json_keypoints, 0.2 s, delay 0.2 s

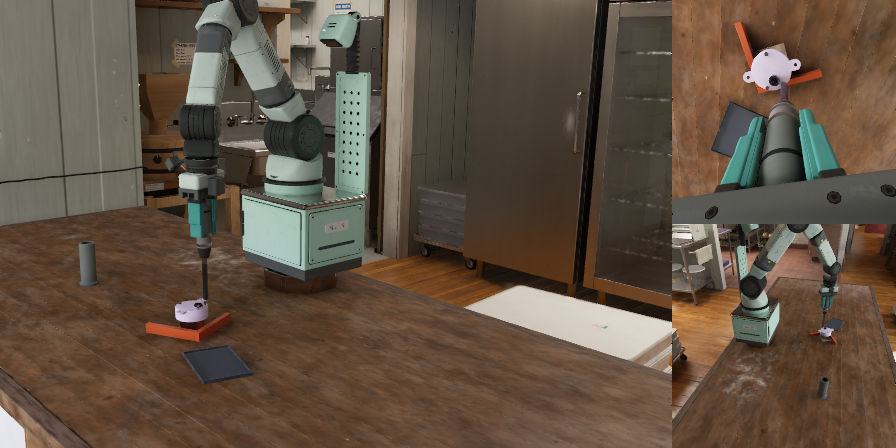R 379 134 225, 0 0 -100, -93 -36 0, 31. Camera 1214 1442 597, -66 -71 -23, -74 68 1
{"arm": {"points": [379.4, 134.2, 344.7, 403.1, 142.9, 224.7, 355.6, 124.6, 224.8]}}

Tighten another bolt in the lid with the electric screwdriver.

{"arm": {"points": [381.4, 135.5, 345.1, 390.2, 137.8, 225.0, 371.5, 130.6, 225.2]}}
